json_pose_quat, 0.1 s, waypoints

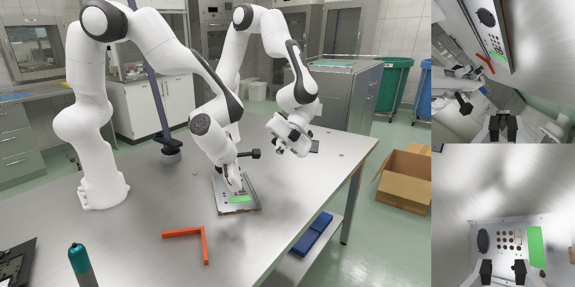R 457 -39 114, 1 57 -82, 66 -62 -42, 25. L 510 157 144, 0 -85 -52, 61 41 -68, 9. Camera 964 -655 585, -64 65 -41, 73 69 -5
{"right": {"position": [0.457, -0.039, 0.114], "rotation": [0.279, -0.893, -0.336, -0.111], "gripper": 0.025}, "left": {"position": [0.510, 0.157, 0.144], "rotation": [0.155, 0.280, 0.825, -0.465], "gripper": 0.009}}

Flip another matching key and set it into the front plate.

{"right": {"position": [0.458, -0.041, 0.125], "rotation": [0.347, -0.877, -0.307, -0.124]}, "left": {"position": [0.501, 0.131, 0.151], "rotation": [0.160, 0.253, 0.803, -0.515], "gripper": 0.000}}
